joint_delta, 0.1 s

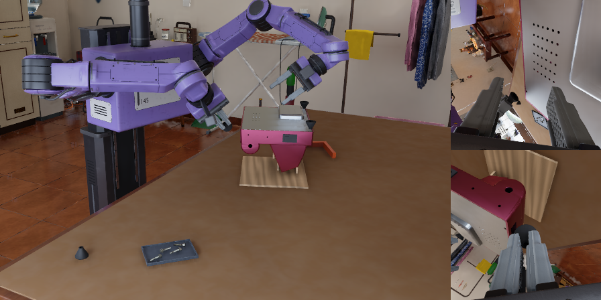R joints 114 54 71 108 -20 -65 -95, 466 -68 213, -7 73 -68, -51 -61 -60, 9. L joints 136 24 23 74 54 -119 -12, 492 161 259, -49 -64 -59, 64 19 -75, 50. Torso joints 641. Base. Camera 1325 -1069 587, -61 72 -33, 76 65 1

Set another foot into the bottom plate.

R461472541439622538517497 L456549544537575572441500 B500500500
